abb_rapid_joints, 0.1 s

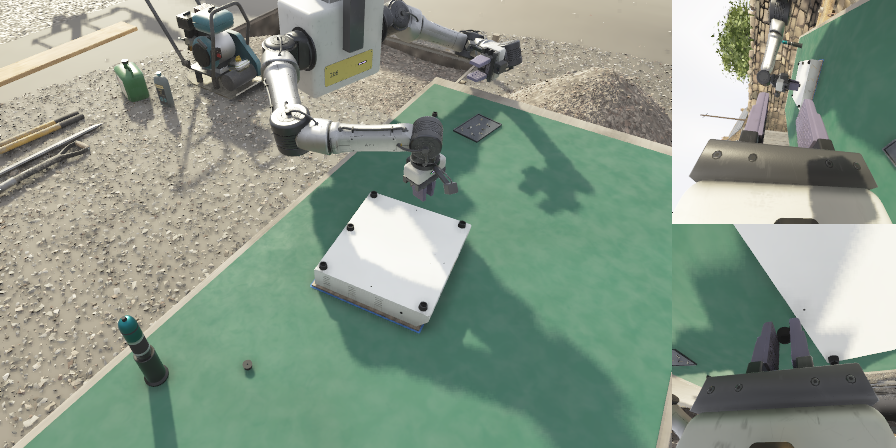R joints 86 35 -79 75 90 -93 40, 635 -222 108, 0 12 -99, -1 -99 -12, 17. L joints 32 61 -23 117 147 -55 26, 427 217 215, 0 -100 0, 0 0 -100, 36. Torso joints 158. Base. Camera 1185 -961 878, -55 45 -70, 64 77 -1
T_ROB_R: MoveAbsJ [86.2,34.8,-79.3,74.6,90.2,-92.9,40.4], vmax, fine, tool0;
T_ROB_R: g_MoveTo 17.0;
T_ROB_L: MoveAbsJ [31.6,60.8,-23.1,117.5,146.8,-55.0,26.1], vmax, fine, tool0;
T_ROB_L: g_MoveTo 36.4;
Set_torso [158.3];
Set_base [0.0,0.0,0.0];

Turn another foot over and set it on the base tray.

T_ROB_R: MoveAbsJ [87.2,33.4,-81.4,70.8,86.8,-94.6,37.9], vmax, fine, tool0;
T_ROB_R: g_MoveTo 0.0;
